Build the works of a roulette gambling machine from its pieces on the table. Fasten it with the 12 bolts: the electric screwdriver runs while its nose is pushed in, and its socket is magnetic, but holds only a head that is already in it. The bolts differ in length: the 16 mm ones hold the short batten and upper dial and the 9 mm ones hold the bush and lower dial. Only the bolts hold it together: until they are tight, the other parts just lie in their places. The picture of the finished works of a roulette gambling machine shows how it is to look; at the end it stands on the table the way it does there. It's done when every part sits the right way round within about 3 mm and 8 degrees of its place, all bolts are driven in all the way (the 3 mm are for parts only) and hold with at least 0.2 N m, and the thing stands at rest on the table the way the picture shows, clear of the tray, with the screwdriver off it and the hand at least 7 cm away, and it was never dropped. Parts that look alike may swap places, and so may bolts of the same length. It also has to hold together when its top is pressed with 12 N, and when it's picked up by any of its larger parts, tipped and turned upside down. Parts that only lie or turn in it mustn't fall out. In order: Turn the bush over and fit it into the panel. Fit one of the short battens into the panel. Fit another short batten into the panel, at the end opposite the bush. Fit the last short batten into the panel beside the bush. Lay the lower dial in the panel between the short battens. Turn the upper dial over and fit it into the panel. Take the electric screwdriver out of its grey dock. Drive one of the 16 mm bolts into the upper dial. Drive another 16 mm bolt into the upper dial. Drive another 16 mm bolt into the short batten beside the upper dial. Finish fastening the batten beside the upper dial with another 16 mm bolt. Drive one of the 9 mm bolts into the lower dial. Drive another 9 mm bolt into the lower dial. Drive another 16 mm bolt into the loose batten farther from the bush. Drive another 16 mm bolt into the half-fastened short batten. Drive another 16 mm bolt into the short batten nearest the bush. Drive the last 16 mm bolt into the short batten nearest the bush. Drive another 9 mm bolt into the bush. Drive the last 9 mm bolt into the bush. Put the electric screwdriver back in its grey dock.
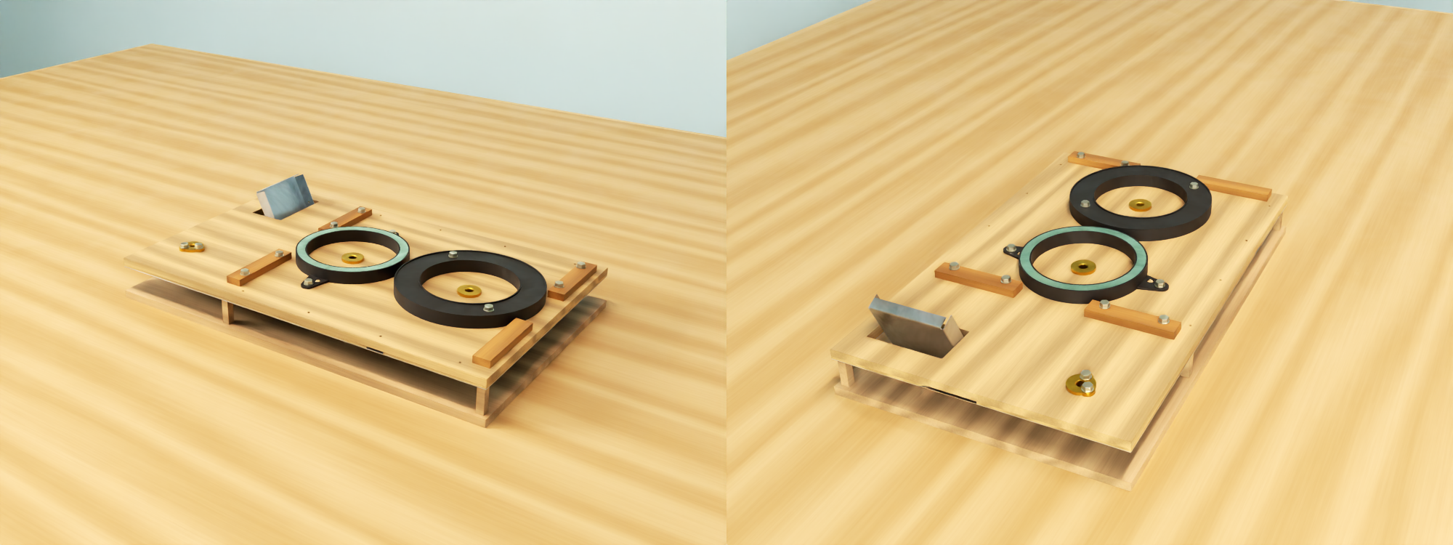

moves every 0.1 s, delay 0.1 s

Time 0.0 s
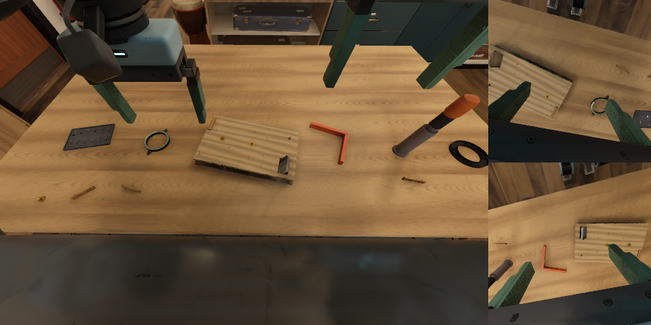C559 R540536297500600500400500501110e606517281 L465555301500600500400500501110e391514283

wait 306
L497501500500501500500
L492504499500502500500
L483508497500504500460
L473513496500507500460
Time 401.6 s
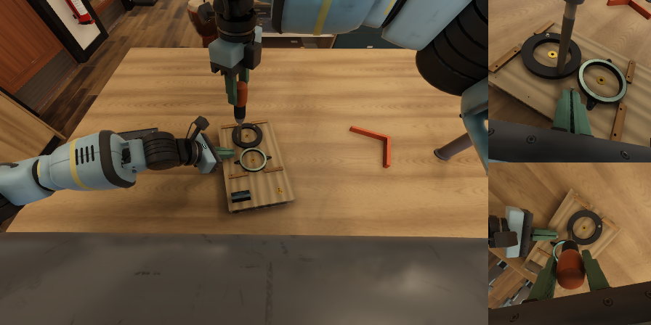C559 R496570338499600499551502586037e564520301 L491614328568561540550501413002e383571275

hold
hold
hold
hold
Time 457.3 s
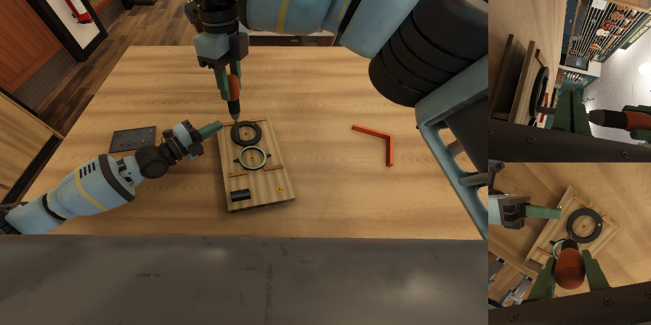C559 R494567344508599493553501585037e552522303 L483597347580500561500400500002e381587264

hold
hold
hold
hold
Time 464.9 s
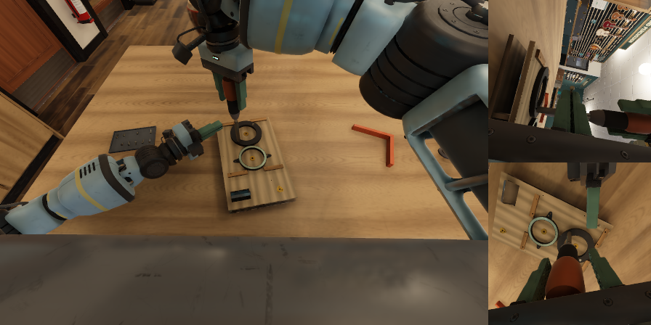C559 R493575343508599493426511566056e553528304 L483597347579500561500400500002e382587264

R500503499
hold
hold
R500500500
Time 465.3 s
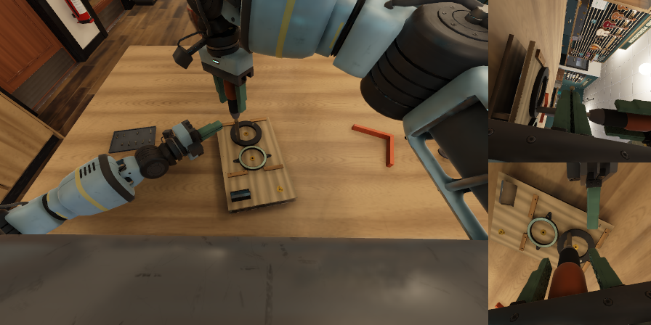C559 R494576343508599494427510567056e553528304 L483597347580500561500400500002e381587264

hold
hold
R500501500
R500502500
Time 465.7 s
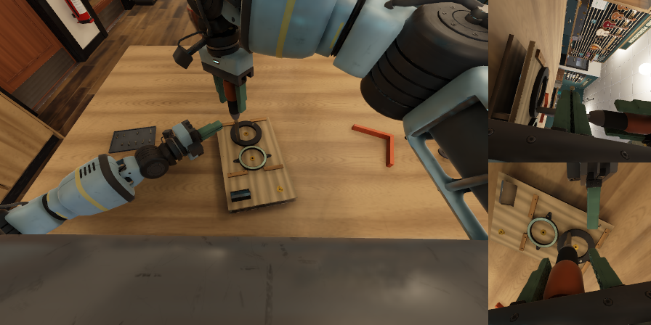C559 R494576343508599493427510567056e553529304 L483597347579500561500400500002e382587264

R500502500
R500502500
R500502500
hold
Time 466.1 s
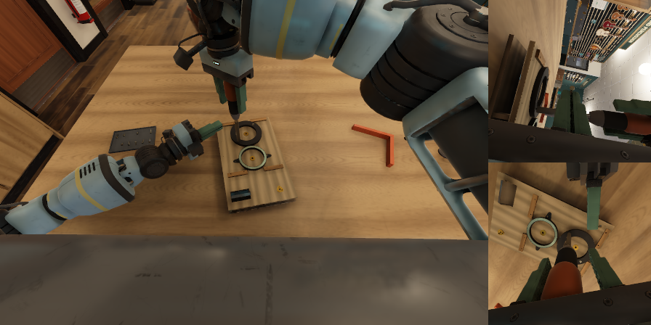C559 R494577343508599494427510567056e554529304 L483597347579500561500400500002e382587264

R500501500
R500502500
R501503500
hold
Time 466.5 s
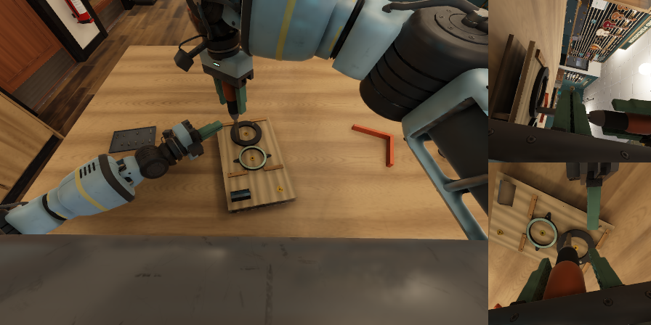C559 R494577343508599494427510567056e554529305 L483597347579500561500400500002e382587264

R500500500
hold
hold
hold
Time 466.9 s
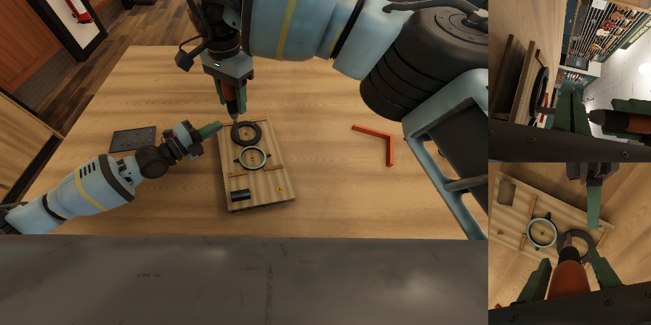C559 R494577343508599493427510567056e554529305 L483597347579500561500400500002e381587264

hold
hold
hold
R500500500500500500460
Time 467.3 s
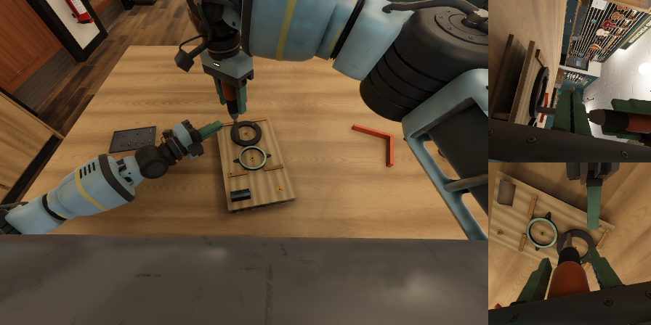C559 R494577343508599493427510567056e554529305 L483597347579500561500400500002e382587264

R500500500500500500460
R500500500500500500460
R500500500500500500460
R500500500500500500490
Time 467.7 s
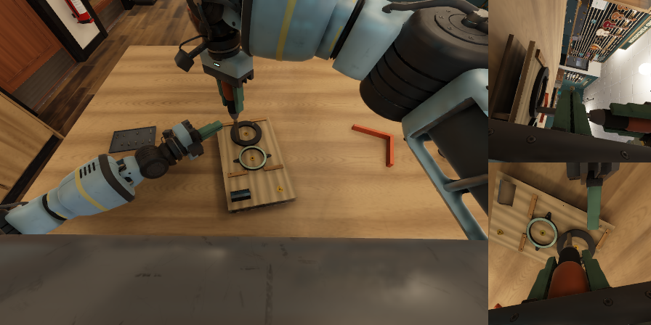C559 R494577343508599493427511567037e554529305 L483597347579500561500400500002e382587264

R500500500501500500490
R500500500501500500490
R500500501500500500500
hold
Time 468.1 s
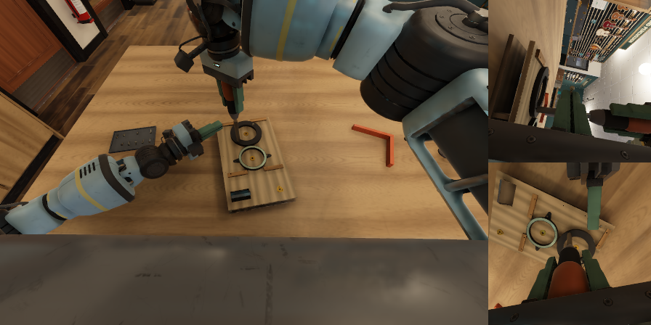C559 R494577343508599494427510567037e554529305 L483597347579500561500400500002e382587264

hold
R500499500
hold
hold
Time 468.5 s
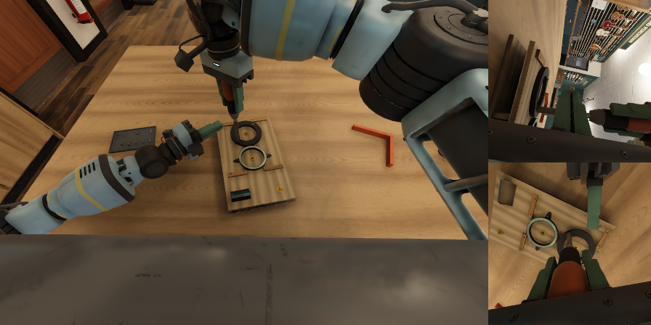C559 R494577343509599493427511567037e554529305 L483597347579500561500400500002e382587264

hold
hold
hold
hold
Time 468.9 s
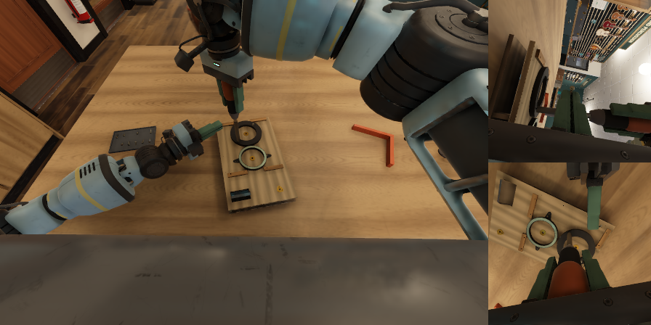C559 R494577343508599494427511567037e554529304 L483597347579500561500400500002e382587264

hold
hold
hold
hold
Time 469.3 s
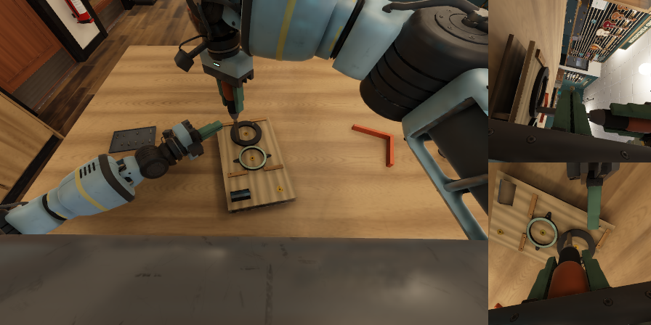C559 R494577343508599494427510567037e554529304 L483597347580500561500400500002e382587264

hold
hold
hold
hold
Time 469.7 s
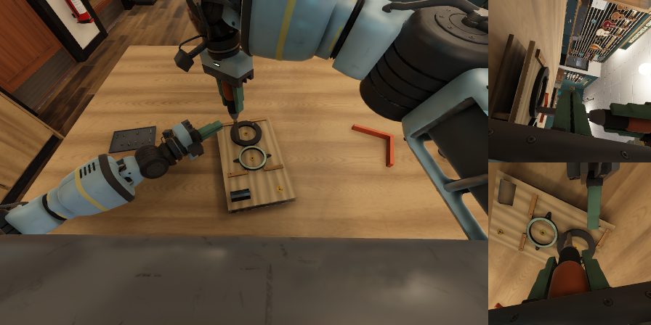C559 R494577343508599494427510567036e554529304 L483597347580500561500400500002e382587264

hold
R500500500
hold
hold
